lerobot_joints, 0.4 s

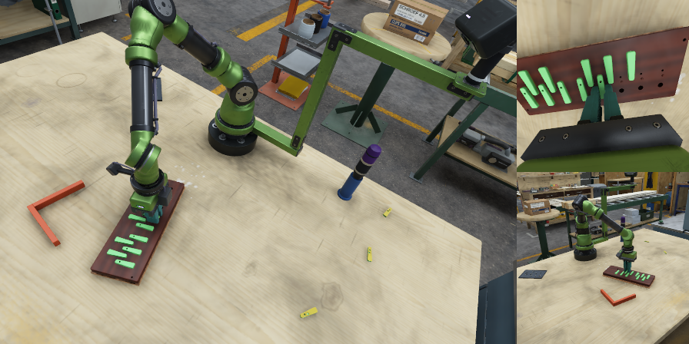R joints 39 45 57 110 -64 62 -87, 397 39 795, 0 1 -100, -93 -38 0, 11. Camera 654 378 1460, -62 -24 -74, -53 83 18
{"j1.pos": 38.7, "j2.pos": 45.0, "j3.pos": 57.3, "j4.pos": 109.9, "j5.pos": -63.7, "j6.pos": 61.7, "j7.pos": -86.5, "grip.pos": 12}

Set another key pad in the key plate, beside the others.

{"j1.pos": 38.5, "j2.pos": 45.3, "j3.pos": 57.1, "j4.pos": 109.7, "j5.pos": -63.9, "j6.pos": 61.7, "j7.pos": -86.9, "grip.pos": 28}
